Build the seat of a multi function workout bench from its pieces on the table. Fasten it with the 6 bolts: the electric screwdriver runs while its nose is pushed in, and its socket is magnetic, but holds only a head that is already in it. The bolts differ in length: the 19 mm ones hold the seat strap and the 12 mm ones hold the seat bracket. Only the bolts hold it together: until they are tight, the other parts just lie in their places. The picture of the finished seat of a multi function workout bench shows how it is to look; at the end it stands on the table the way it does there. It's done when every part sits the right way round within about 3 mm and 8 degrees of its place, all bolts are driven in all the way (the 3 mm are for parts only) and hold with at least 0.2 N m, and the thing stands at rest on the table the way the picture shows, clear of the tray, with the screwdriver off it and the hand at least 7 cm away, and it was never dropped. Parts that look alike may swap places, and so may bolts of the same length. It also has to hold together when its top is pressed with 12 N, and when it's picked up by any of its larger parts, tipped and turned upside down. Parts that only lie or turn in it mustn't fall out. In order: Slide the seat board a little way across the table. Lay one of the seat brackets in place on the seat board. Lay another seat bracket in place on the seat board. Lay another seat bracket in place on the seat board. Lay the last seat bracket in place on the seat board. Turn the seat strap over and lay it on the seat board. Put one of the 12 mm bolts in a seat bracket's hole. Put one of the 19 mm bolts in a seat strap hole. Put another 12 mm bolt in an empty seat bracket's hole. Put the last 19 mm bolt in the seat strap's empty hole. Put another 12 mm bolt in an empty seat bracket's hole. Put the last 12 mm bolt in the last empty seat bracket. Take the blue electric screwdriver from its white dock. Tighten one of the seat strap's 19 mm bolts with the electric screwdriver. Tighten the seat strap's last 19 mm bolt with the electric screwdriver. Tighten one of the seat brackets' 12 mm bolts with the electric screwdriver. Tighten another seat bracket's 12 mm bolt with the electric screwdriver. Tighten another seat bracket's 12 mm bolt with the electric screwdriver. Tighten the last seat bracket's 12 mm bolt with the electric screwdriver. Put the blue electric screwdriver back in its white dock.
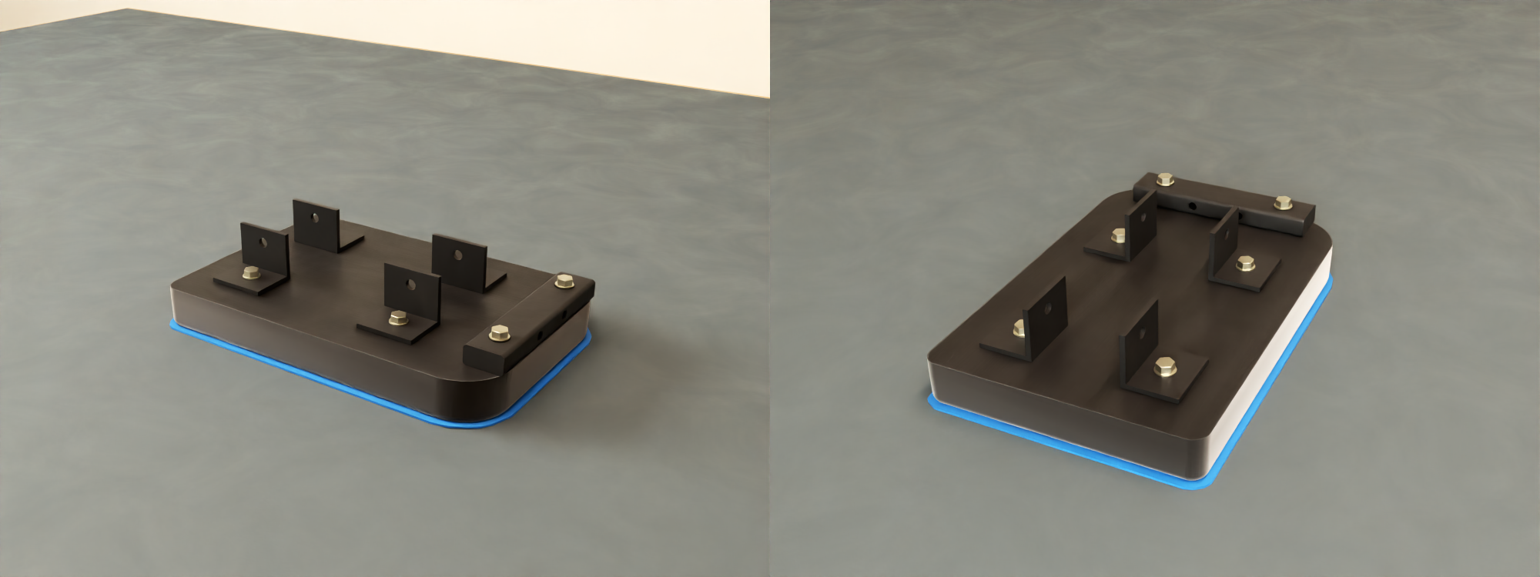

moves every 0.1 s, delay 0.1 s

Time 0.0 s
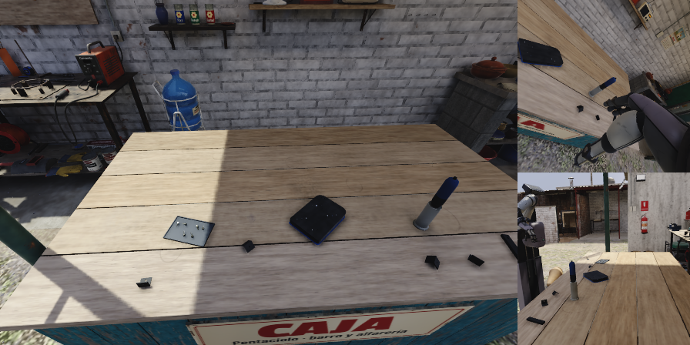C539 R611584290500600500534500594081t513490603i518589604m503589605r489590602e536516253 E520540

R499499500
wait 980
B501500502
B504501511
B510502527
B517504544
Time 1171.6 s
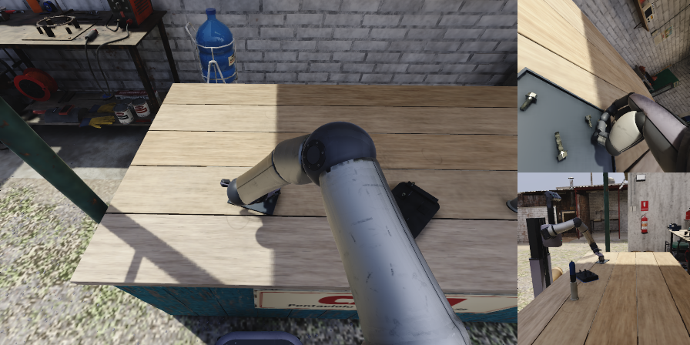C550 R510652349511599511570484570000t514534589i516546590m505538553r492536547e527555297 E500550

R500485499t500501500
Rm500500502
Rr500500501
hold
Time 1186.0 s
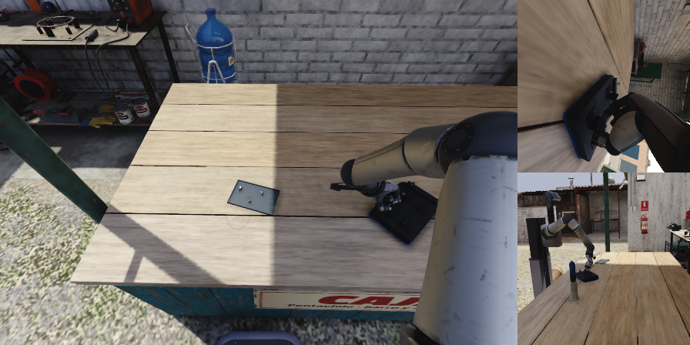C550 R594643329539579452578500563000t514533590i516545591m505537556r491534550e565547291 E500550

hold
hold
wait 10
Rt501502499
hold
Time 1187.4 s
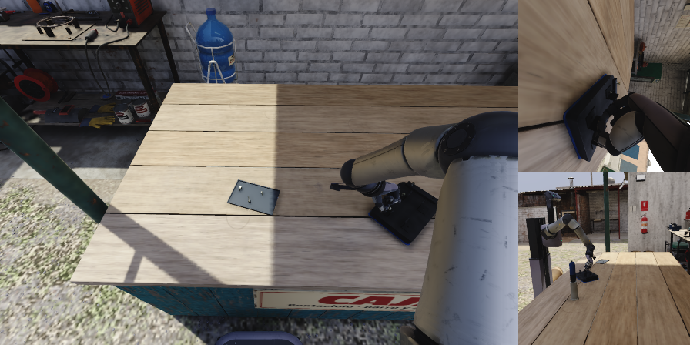C550 R594643329539579452578500563000t514533590i516545591m505537556r491534550e565547291 E500550

hold
hold
hold
hold
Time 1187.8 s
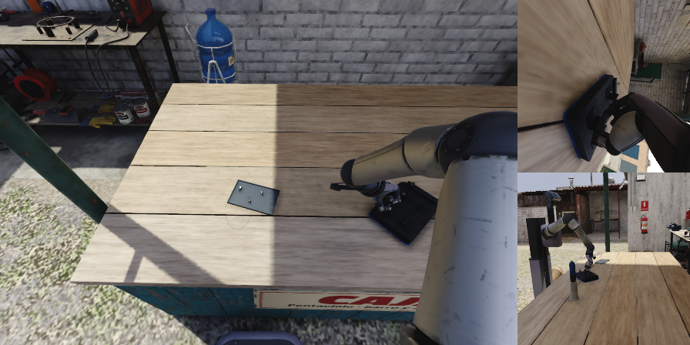C550 R594643329539579452578500563000t514533590i516545591m505537556r491534550e565547291 E500550

hold
hold
hold
hold
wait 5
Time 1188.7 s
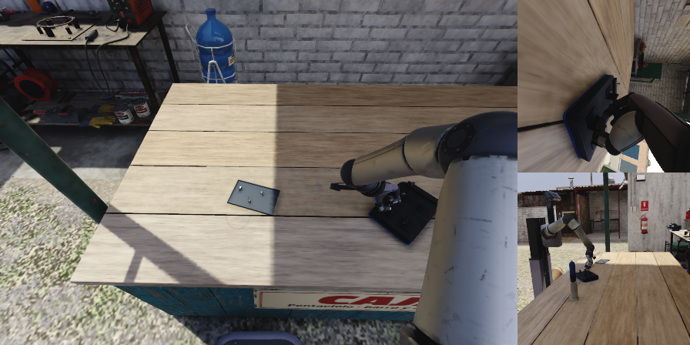C550 R594643329539579452578500563000t514534590i516545591m505537556r491534550e565547291 E500550

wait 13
R500500499499500499500t500503498i500498499
R501502500494500495500t500504498i500497499m500500499r500501499
R502504501489500491500
R502506501486500488500r500501499
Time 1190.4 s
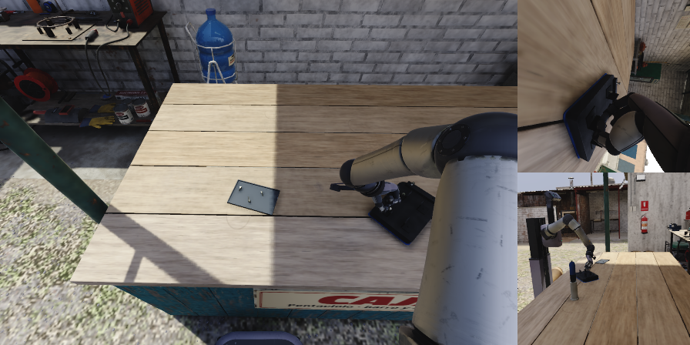C550 R594640334542575448577500563000t514534590i516545591m505537555r491535549e563545297 E500550

R502506501486500488500t501504498m500500499r500500499
R502505501488500490500
R501503501490500492500r500500499
R501502501493500494500
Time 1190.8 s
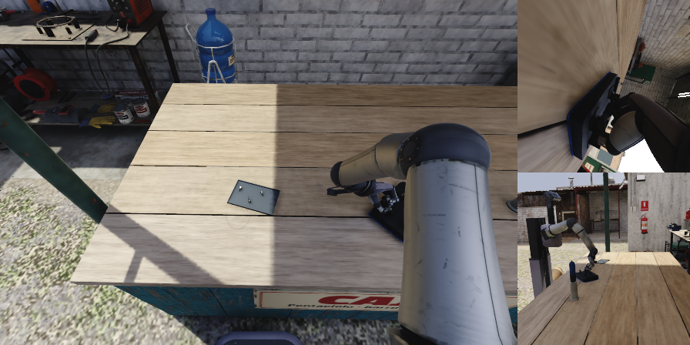C550 R596645329550561438578500563000t514534590i516545591m505537555r491535548e558556297 E500550

R500502500495500495500
R500501500496500497500
R500500500497500498500
hold
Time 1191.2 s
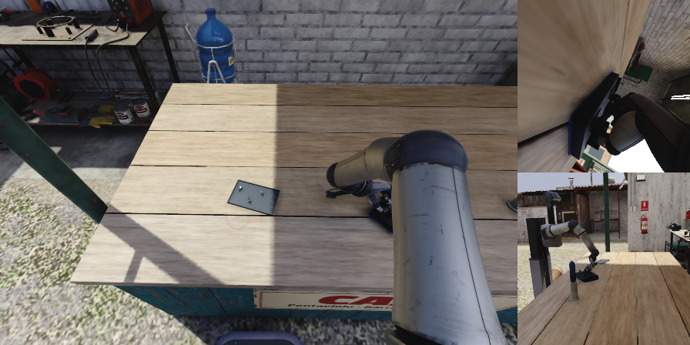C550 R596646330552555435578500563000t514534590i516545591m505537555r491536548e557559298 E500550

hold
R499499499500500499500
hold
hold
hold
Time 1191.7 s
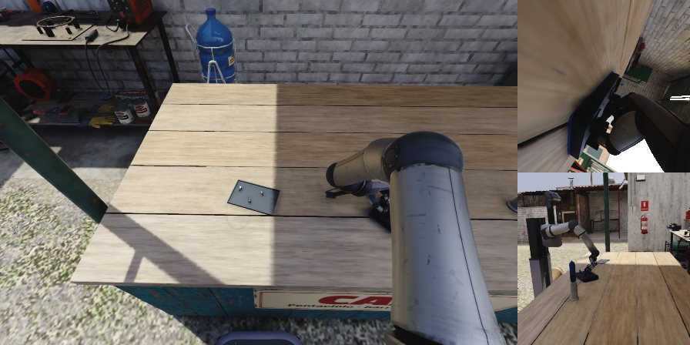C550 R596646330553554435578500563000t514534590i516545591m505537555r491536548e556560298 E500550

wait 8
R500500500
R500501500
hold
R499501499e504502500
R499501499
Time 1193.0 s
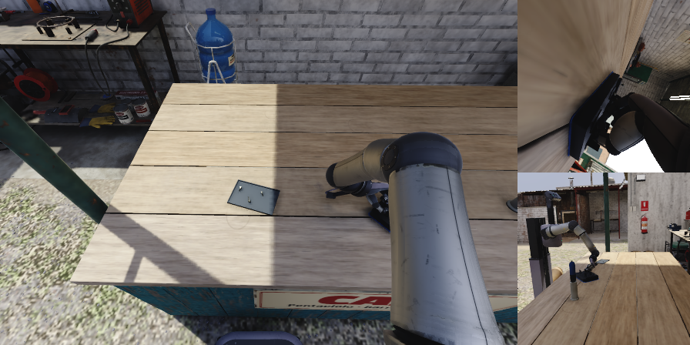C550 R596646330553554435578500563000t514534590i516545591m505537555r491536548e556561298 E500550

hold
R499500499
R499500498499500499500i501496498
Ri501497499
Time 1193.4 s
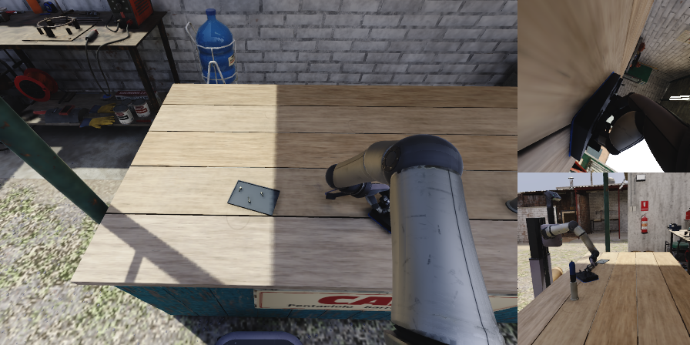C550 R596643334553554435578499563000t515534590i516545591m505537555r491536548e557558303 E500550

R500499498
hold
R500500498
R500500499
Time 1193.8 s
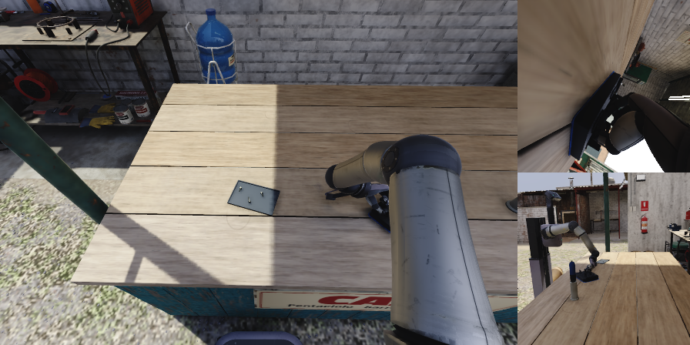C550 R596643334554553434578499563000t515534590i517544591m505537555r491536548e557558303 E500550

hold
R500501500
hold
R499501500i500498499
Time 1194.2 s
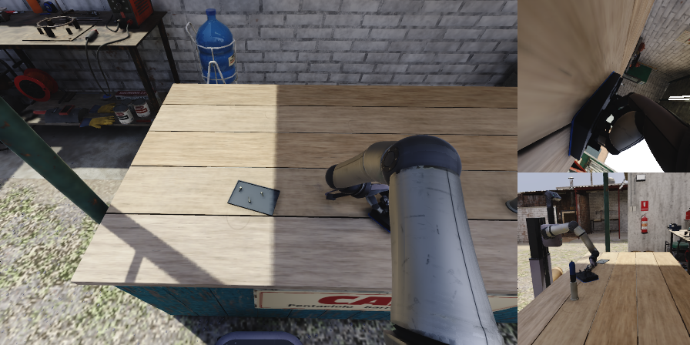C550 R597643334554553434578499563000t515534590i517544591m505537555r491536548e557558303 E500550

hold
hold
hold
hold
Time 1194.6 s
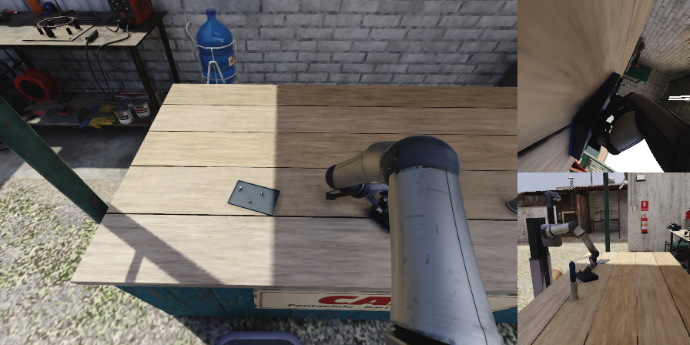C550 R596643334554553434578499563000t514534590i516544591m505537555r491536548e557558303 E500550

hold
hold
hold
hold
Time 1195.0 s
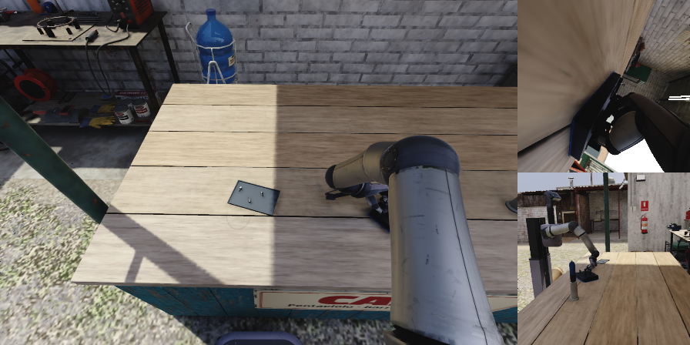C550 R596643334554553434578499563000t514534590i516544591m505537555r491536548e557558303 E500550

hold
hold
hold
hold
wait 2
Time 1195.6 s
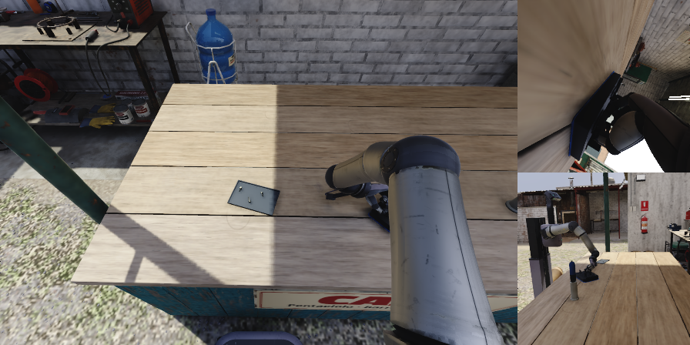C550 R596643334554553434578499563000t514534590i516544591m505537555r491536548e557558303 E500550

hold
hold
hold
hold
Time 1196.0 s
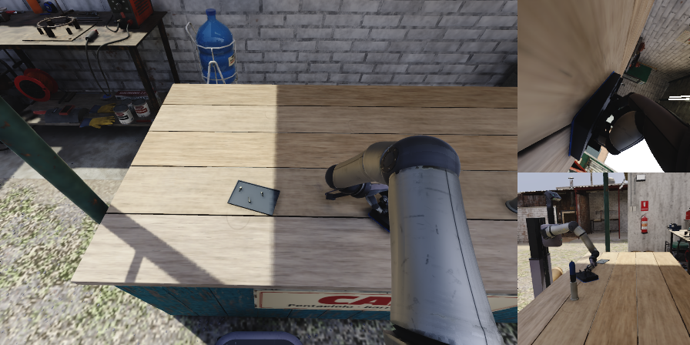C550 R596643334554553434578499563000t514534590i516544591m505537555r491536548e557558303 E500550

Rt501504498
hold
hold
hold
